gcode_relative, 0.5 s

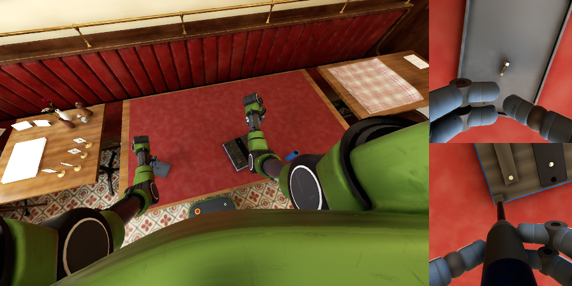R 576 -398 923, -1 2 -100, 0 100 2, 18, tips 0 -17 127, 12 21 131, -12 16 130. L 474 323 799, 0 -1 -100, -93 36 0, 3, tips 0 11 130, 12 -10 131, -12 -9 131. Base. Camera 96 -15 1737, 43 -10 -90, -23 -97 0

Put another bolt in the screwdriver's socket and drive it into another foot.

T1 G91 G1 X-0.2 Y0.1 Z-7.1 A0.0 B0.0 C0.0 S3.3
